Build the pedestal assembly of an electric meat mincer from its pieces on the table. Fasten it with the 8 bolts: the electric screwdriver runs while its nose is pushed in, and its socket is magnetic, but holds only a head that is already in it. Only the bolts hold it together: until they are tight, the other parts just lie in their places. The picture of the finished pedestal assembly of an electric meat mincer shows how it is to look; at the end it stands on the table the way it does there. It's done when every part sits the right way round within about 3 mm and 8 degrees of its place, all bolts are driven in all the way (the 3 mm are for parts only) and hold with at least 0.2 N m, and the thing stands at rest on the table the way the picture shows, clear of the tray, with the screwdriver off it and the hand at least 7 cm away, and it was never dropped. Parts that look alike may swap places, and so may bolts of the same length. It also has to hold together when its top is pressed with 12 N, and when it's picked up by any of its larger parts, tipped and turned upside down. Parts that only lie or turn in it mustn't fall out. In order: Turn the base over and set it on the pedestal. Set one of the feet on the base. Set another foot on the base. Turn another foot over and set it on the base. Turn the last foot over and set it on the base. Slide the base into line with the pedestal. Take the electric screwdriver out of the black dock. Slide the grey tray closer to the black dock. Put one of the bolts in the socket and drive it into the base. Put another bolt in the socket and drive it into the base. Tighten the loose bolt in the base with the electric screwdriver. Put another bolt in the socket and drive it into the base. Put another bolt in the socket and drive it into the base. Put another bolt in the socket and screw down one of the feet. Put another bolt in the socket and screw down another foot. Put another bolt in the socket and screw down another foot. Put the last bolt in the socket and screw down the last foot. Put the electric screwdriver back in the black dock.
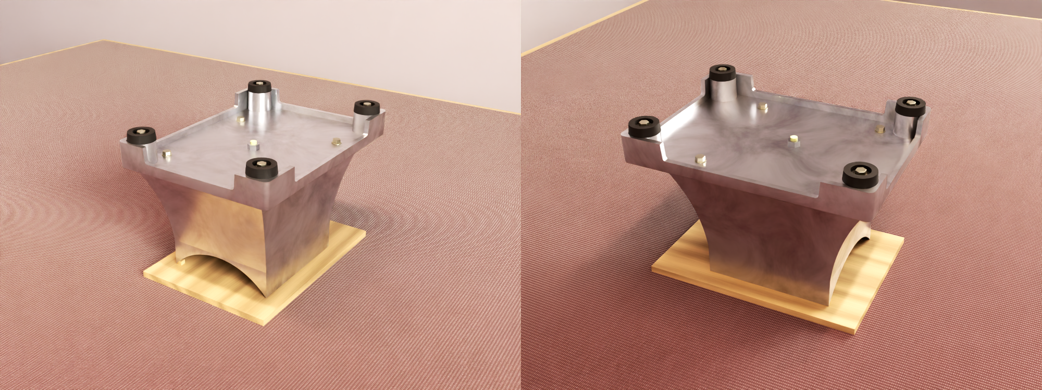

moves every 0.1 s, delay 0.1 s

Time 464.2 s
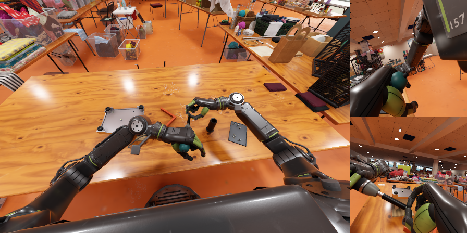C552 R514608335432563463427442536000t518540606i521553607m506544567r490541560l478540555e600602282 L517602287558571461421561494020t515478624i515429625m506456574r491463571l478467568e412611270 E492552

R499500497503506517500t501508496i501491494m500500498l501501499
R499500497503505515500t502509495i502491494r500500499
R499500497502503509500i501490493m500501498r500500498l500501499
Rt501510494i498493498l500500499 Lt501500500
R498500497501500501500t501511494i500492496l500500499 Lm500499499
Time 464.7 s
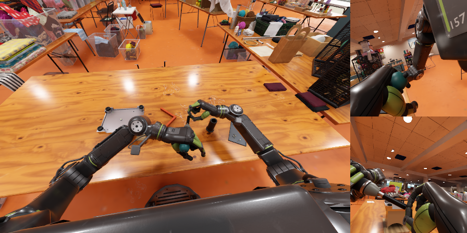C552 R514607336414544473449423539000t518541605i520552606m506544565r490542558l478541553e595612273 L517602288559572462421561493020t515478624i515429625m506456574r491463571l478467568e412611270 E492552

Rm500500499r499501499l500500499 Ll500492484
R499499499500500500500t502511493i502491494r499501499 L499499499500500500500
R499498499i501490494m500500499l500501499
Rr500500499 Lm501500498
hold
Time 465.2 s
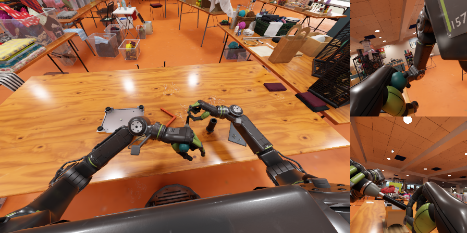C552 R514607336414544474449423539000t517542605i519552607m506545563r490543557l478542551e595612273 L517602288559571462421561492020t515478624i515428625m506456575r491463571l478467568e411611269 E492552

Rt502511493i502490494m500500499 Lt499500500
Lm500500498
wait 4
Lm499500498
hold
hold
hold
Lt500499500l500493483
Lr499494489
Lm500500498
hold
Lt501500500
hold
Lm501500498
hold
hold
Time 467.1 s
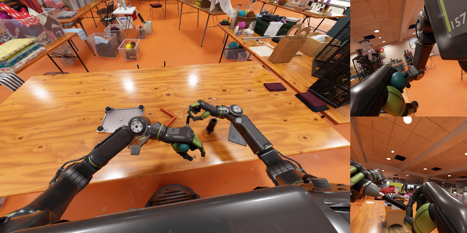C552 R514607336414544474449423539000t517542606i520552607m506545562r490543556l478542551e595612273 L517602287559571462421561492020t516478624i515429625m506456574r490463571l478467568e412611269 E492552

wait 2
Rt502510494i501491495m500500501 Lt499500500
Rt501504497i500497498m500499504r500499502l501498502 Lm499500498
Rt501495500i499505500m500498508r500498507l502497504
Rt500491501i498509501m500500506r500498505l501498507
Rm500500505
Ri499506501r500500502l500500503
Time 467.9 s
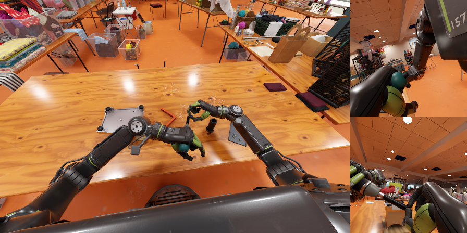C552 R514607336414544474449423539000t518538606i519556607m506543569r490541562l479539556e595612273 L517602288559571462421561492020t515478624i515429625m506456574r490463571l478467568e412611269 E492552

Rm500500502r500500502l500500502
Ri499501500m500500502r500500502 Lr500494489l501492483
Rm500500502r500500502
Ri500499500m500500502r500500502
R500499500 Lm501500498
R501500503r500500501 Ll500493483
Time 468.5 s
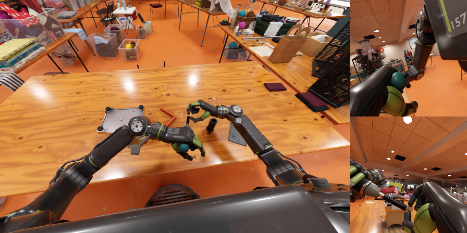C552 R514607335414544474449423539004t517533607i518562608m506543574r490540565l479539560e595612273 L517602288559571461421561493020t515478624i515429625m506456574r491463571l479467568e412611270 E492552

R501502506
R501503508
R501503509 Lt500499500
R501502510 Lm500501498r499494489
R501502508
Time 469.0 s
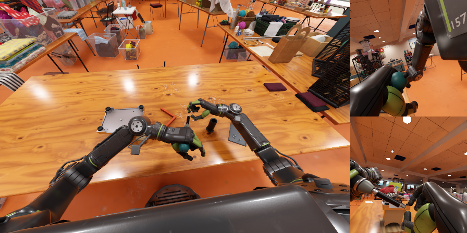C552 R515609340414543474449423539004t517533607i518561608m506543574r490540566l479539560e593612276 L517602287559571461421561493020t515478624i515429625m507456574r491463571l478467568e412611270 E492552

Lt501500501m499500498
hold
hold
Lt500499500
hold
Lm500500498
Lt500499499
hold
Lt500499499
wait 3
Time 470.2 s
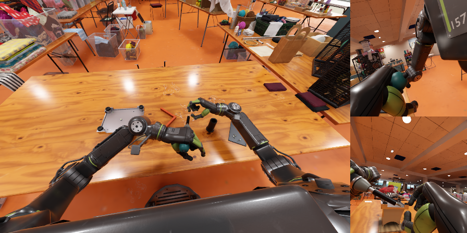C552 R515610342414544474449423539004t517533607i518561608m506543574r490540566l479539560e592612277 L517602287559571461421561493019t515477624i515429625m506456574r490463571l478467568e412611269 E492552

hold
Lt499500500m501499498
hold
hold
hold
Lm500500498
Lt500501501
Lm499500498
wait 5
Lt501499499
Ll500492484
hold
hold
Lt500499500m501500498
hold
hold
Lm500500498
hold
hold
Lt500500501
hold
hold
Lm499500498
hold
hold
Lt500500499l499493483
hold
Lm500500498
Lr500494489l500492483
hold
hold
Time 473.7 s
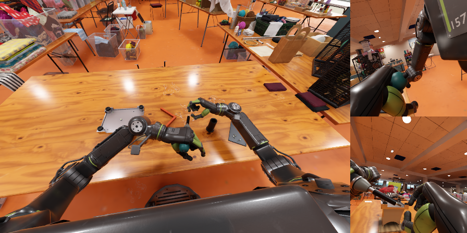C552 R515610342414544474449423539004t517533607i518561608m506543574r490540566l479539560e592612277 L517602287559571461421561493020t515478624i515429625m506456574r490463571l478467568e412611270 E492552

L497496501500499500500m501500498
R499500499 L492492504497498500500l501492483
R500501502 L486486508492496500500r499494489l500492483
R501503508 L481481512488495500500
R494502511501501497500 L478478513486494499500
R482500509503502492500 L477478514485493499500t499499501
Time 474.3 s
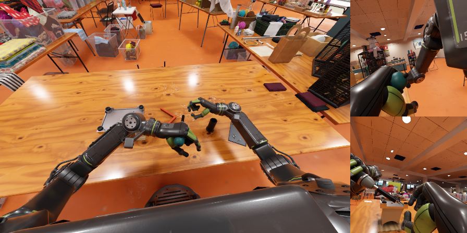C552 R516611344414544474449423539004t517533607i518561608m506543574r490540566l479539560e591612279 L512597291561566456422560481020t515478624i515429625m507456574r491463571l478467568e408610269 E492552

R471498504505503487500 L476478514485493499500
R463497500506503485500 L475477514485493499500m499500498
R460497499506504484500e500489516 L475478515485492499500l500493483
R460497499506504483500 L476480516485492499500
R460497499507504483500 L475482516485492499500
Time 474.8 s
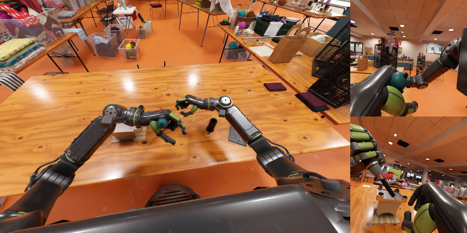C552 R503611346423561480437432536004t517533607i518561608m506543574r490540566l479539560e590608285 L501586298569551448427553456020t514478625i515429625m506456574r491463571l478467568e400605266 E492552

R458497498507504484500 L473483515485492498500
R458497497507504484500 L472483515485492498500t501499499
R459497497507504484500 L472483515486493498500
R459497497506504484500 L472484515486492498500m500500498
R458497497506505484500 L472485515485492498500
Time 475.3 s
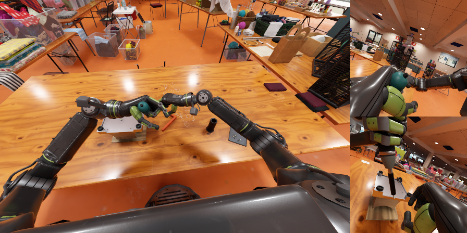C552 R479612346448585495419452533004t517533607i518561608m506543574r490540566l479539560e583600299 L486575308579531447439537430019t515477624i515429625m506456574r491463571l478467568e392601261 E492552

R460496498507505485500 L472485515485492498500
R464496499506504486500 L472485515486492498500t500501500e484485491
R471497499505503488500 L472485515486492497500m501500498
R481498499504502492500 L472486515485492497500
R491499499502501496500 L475492514486492498500
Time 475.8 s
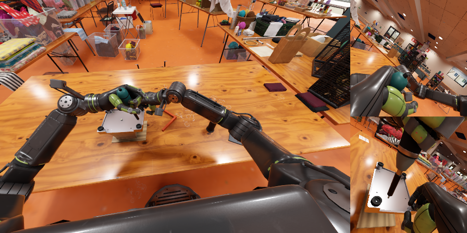C552 R460611346472596507411472536004t517533607i518561608m506543574r490540566l479539560e564594310 L470567317588511454453518414020t515478624i515429625m506456574r491463571l478467568e384594256 E492552

R498498499 L479499512489493498500
R501498499501500500500 L486508509493496499500
L493516504497498500500m500500498
L498519501l500492483
R501499499500500500500 L501515499m499500498
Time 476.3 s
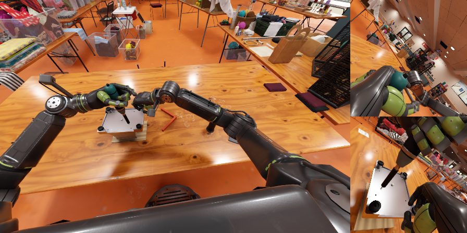C552 R457611346476597510410474536004t517533607i518561608m506543574r490540566l479539560e560593312 L460569323593500462462503407020t515478624i515429625m507456574r491463571l478467568e381592251 E492552

L502508498t500500501
L502503498
hold
Lt501499500
hold
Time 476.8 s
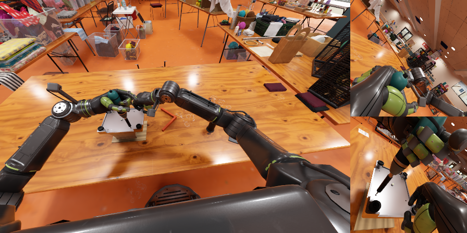C552 R457611346476597510410475536004t517533607i518561608m506543574r490540566l479539560e560593312 L460574323593500463463503407020t516478625i515429625m506456574r491463571l478467568e382595249 E492552

hold
hold
hold
Lt500499499m501500499
hold
hold
Lm500500498
Lt499500500
hold
hold
hold
Lt500500501
Lm499500498
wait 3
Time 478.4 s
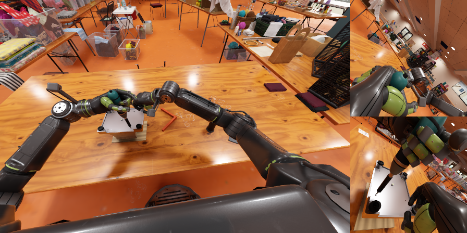C552 R457611346476597510410475536004t517533607i518561608m506543574r490540566l479539560e560593311 L460574323593500463463503407020t515478625i515429625m506456574r491463571l478467568e382595249 E492552

Lm500500498l501492483
hold
hold
Lt500499499
Ll501494484
Lm501500498
hold
hold
Ll500492483
Lt500501500l501494484
Ll500492483
Lm500500498l501492484
Ll500492484
Lt501500501m499500498
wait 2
L501500499m500499498
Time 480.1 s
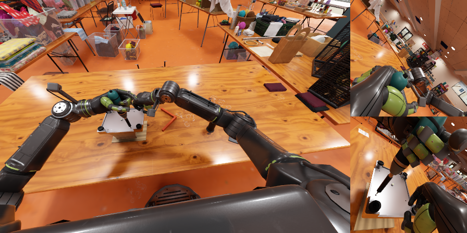C552 R457611346476597510410475536004t517533607i518561608m506543574r490540566l479539560e560593311 L460574323593500463463503407021t515478625i515429625m506457574r491463571l478467568e382595249 E492552

L500501499t500499500
L500502499
L501501499
L502501499t500498499m500500498l500493484
L501500499
